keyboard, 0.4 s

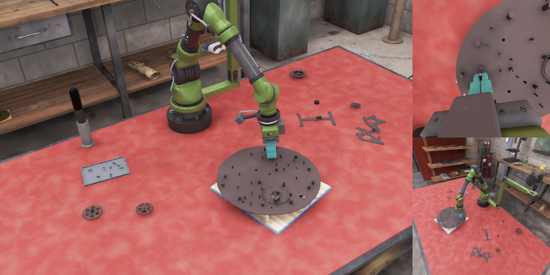R 155 860 1076, 9 100 -1, -3 -1 -100, 6. Camera 917, -4 59 81, 100 6 0

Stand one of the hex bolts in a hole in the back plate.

> a1 f3 s1 z11
